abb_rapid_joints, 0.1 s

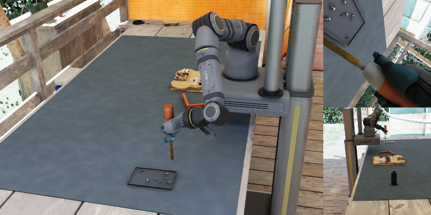R joints -62 63 34 82 -93 97 60, 272 397 157, 55 -74 -38, 77 63 -13, 0, tips 58 79 65, 17 26 69, 4 21 56. Torso joints 590. Base. Camera -47 1532 831, 25 -85 -46, -97 -26 -4
MoveAbsJ [-62.0,63.2,34.2,82.1,-93.1,97.2,59.9], vmax, fine, tool0;
g_MoveTo 0.0;
Set_thumb [57.8,78.9,65.5];
Set_index [17.3,26.4,68.8];
Set_middle [4.0,21.3,56.5];
Set_torso [590.3];
Set_base [0.0,0.0,0.0];

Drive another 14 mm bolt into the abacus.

MoveAbsJ [-67.3,68.1,32.0,73.9,-100.1,91.5,55.8], vmax, fine, tool0;
Set_thumb [54.3,79.8,67.5];
Set_index [17.4,25.6,61.7];
Set_middle [4.6,24.7,50.7];
Set_base [0.1,-0.1,0.0];
